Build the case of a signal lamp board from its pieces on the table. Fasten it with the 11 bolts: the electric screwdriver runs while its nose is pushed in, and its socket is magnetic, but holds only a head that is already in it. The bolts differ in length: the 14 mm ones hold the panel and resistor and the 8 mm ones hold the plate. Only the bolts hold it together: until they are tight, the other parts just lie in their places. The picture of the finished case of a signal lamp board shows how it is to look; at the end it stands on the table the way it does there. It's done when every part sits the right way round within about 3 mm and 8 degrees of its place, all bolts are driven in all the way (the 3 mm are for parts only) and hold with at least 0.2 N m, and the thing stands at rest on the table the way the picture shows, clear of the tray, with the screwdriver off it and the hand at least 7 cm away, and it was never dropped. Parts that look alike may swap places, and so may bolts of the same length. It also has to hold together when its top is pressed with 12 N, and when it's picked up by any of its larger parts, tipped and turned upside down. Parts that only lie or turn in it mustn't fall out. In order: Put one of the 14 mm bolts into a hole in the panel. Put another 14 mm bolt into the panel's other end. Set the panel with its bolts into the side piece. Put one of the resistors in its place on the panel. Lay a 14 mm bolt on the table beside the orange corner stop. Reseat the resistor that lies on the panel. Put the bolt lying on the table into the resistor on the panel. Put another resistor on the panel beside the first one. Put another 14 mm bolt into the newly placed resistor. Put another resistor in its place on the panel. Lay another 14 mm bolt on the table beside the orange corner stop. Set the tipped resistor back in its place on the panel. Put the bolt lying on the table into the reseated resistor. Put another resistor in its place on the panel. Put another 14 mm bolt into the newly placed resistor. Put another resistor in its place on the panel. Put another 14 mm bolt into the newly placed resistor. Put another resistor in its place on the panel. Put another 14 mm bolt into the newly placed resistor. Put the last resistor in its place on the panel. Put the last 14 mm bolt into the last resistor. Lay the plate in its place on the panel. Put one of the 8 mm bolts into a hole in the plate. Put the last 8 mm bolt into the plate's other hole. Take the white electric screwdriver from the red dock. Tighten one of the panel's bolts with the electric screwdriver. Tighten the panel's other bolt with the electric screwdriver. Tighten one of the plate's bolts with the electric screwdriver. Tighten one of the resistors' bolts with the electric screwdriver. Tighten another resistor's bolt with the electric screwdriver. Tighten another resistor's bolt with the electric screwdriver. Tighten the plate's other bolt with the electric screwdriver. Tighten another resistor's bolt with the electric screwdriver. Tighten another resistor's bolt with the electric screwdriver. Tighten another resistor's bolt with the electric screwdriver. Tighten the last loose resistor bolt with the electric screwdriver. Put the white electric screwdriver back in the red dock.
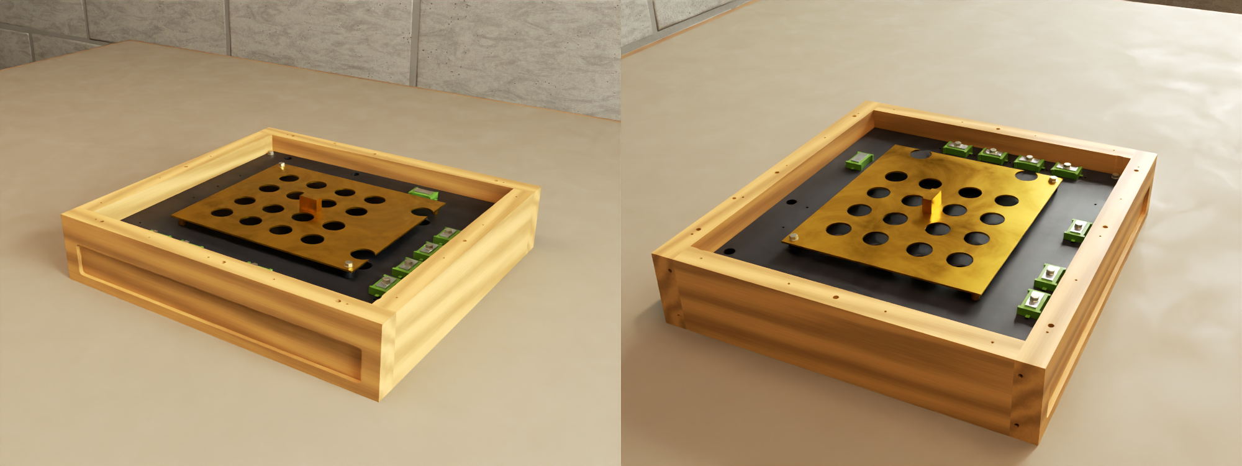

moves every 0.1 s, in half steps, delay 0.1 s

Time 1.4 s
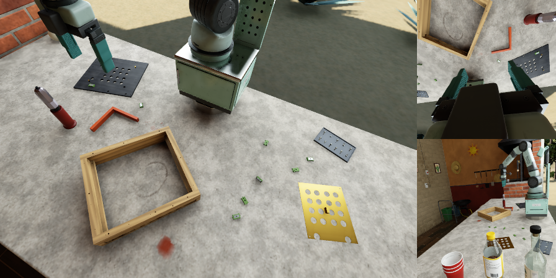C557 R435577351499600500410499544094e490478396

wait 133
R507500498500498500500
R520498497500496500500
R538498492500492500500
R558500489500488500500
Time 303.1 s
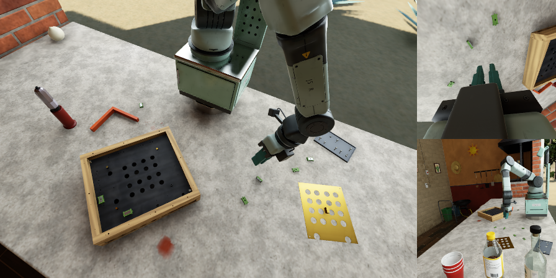C557 R553637318470595497412470463017e522516337

R597506541479536502500
R598506542476536502500
R595506542476536502500
R596510545476536499500e585522532
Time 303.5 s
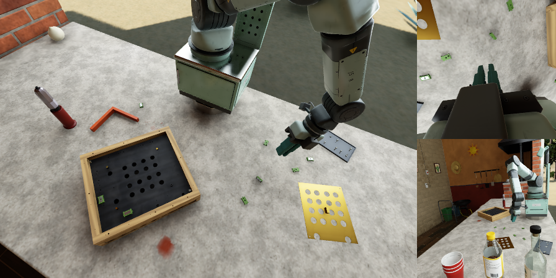C557 R575638327466593489407465494011e543518342

R593510545474536498500
R597510546473536496500
R593510545473536493500
R590512545472534492500
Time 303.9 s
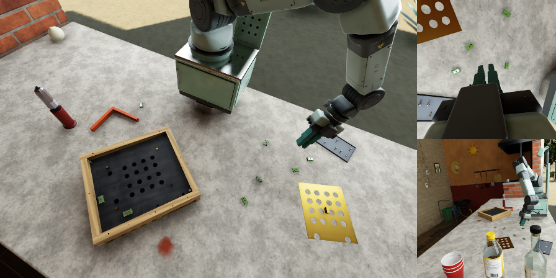C557 R596640337463591481409469526011e562524351

R594514549470534491500
R587518548472534489500e566540555
R589522549471532486500
R577528544476528488500
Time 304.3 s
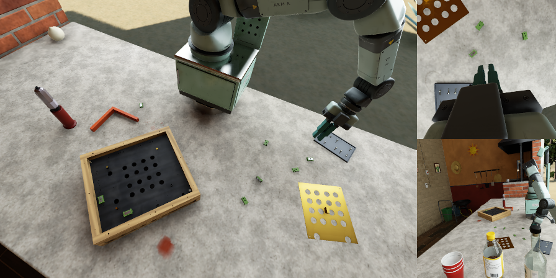C557 R616644348464589471418484555011e579531363

R563532539480524489500
R544532526484516490500
R527524515491508494500
R513514507496504496500
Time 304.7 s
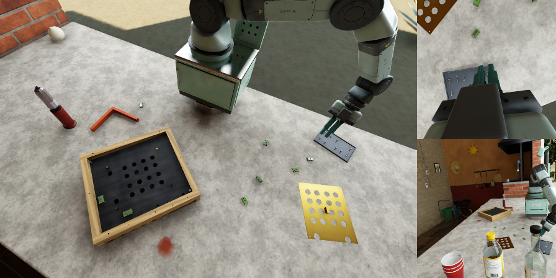C557 R628650355465587465427498568011e590542374

R507508504
hold
R500502500500500500500
hold
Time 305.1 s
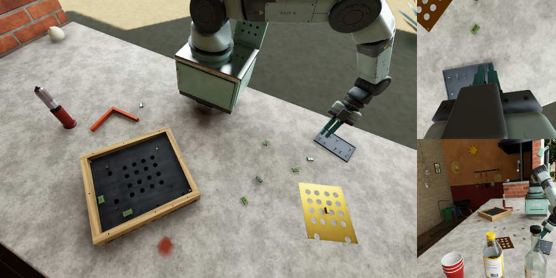C557 R629652356466587464428500569011e591544376

hold
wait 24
R500500500499500501500
R500504500493500507500
R500506500489500512500
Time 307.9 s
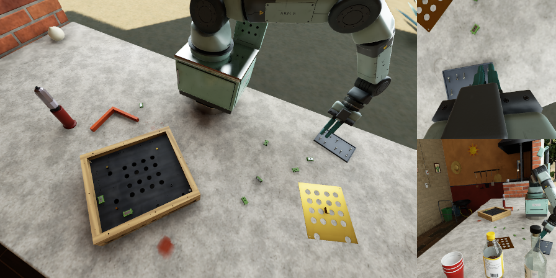C557 R629652356465586463428500569011e591544376

R500506500487500513500
R501506501486500512500
R501508501486500512500
R500506500486500514500
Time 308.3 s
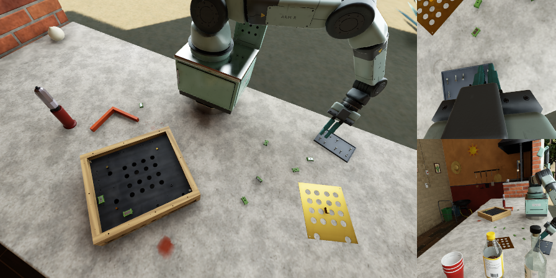C557 R629654356457578455428500570011e595551381

R500506500486500514500
R501508501487500513500
R503506500486500512500
R501506501487500510500
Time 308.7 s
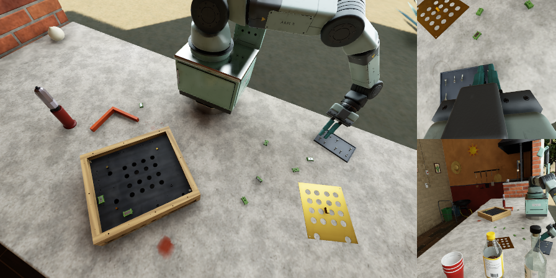C557 R630655356449569448428500570011e598560387

R500506500492500509500
R500504500494500506500
R500504500
R500506500499500501500
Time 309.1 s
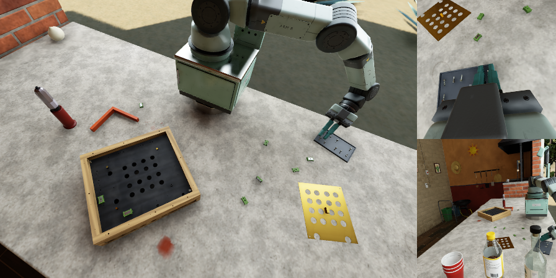C557 R630656356446563444428500570011e599566391

R500504500499500501500
R500504500
R500504500
R500504500
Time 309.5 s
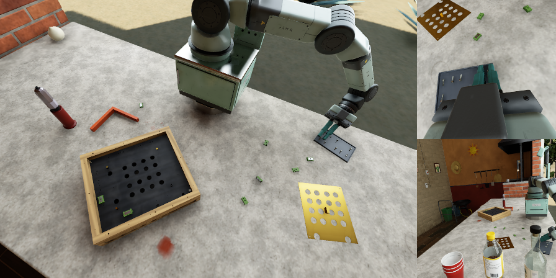C557 R630657356445562444428500570011e599568392

R500506500
hold
R500500500
hold
